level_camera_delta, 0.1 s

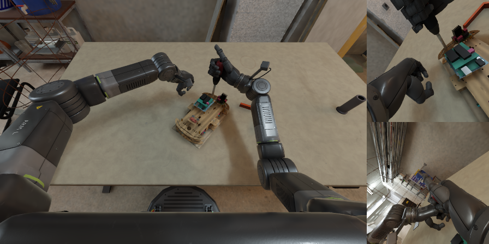R 84 363 480, -99 -8 -9, -8 -10 99, 0, tips 67 94 79, 22 34 73, 5 29 63, -11 28 64, -30 56 80. L 11 511 487, 0 100 0, -65 0 -76, 4, tips 18 -33 106, 18 -61 107, 7 -43 74, -10 -41 66, -22 -39 59. Base. Head 0 55. Camera 590, 0 85 53, 100 0 0

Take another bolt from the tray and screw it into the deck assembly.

R500498500499500501500t497501500i500500498m500502498r500502497l500501501 L500500500500500500499t500500500i500501500m500500500r500500500l500500500 B500500500
